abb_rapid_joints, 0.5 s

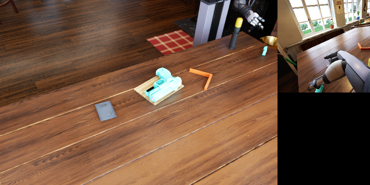R joints 141 2 -27 122 -26 56 98, 551 -281 191, 74 52 -43, 57 -82 0, 58, tips 12 -9 104, 13 87 105, 5 36 63, -8 34 56. Torso joints 698. Base. Camera 1388 -1652 884, -64 38 -67, 50 86 1
MoveAbsJ [140.7,2.1,-26.8,122.4,-25.9,56.0,98.3], vmax, fine, tool0;
g_MoveTo 58.0;
Set_thumb [12.5,-9.0,103.7];
Set_index [12.7,87.0,104.5];
Set_middle [4.7,36.1,62.6];
Set_ring [-8.2,33.8,55.6];
Set_torso [698.1];
Set_base [0.0,0.0,0.0];

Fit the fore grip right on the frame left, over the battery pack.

MoveAbsJ [119.8,6.1,-21.5,114.1,-16.1,67.4,91.9], vmax, fine, tool0;
g_MoveTo 58.6;
Set_thumb [12.4,-9.2,104.3];
Set_index [12.7,87.1,104.8];
Set_middle [4.7,36.1,62.5];
Set_ring [-8.3,34.1,55.8];
Set_torso [699.1];
Set_base [0.0,0.2,0.0];
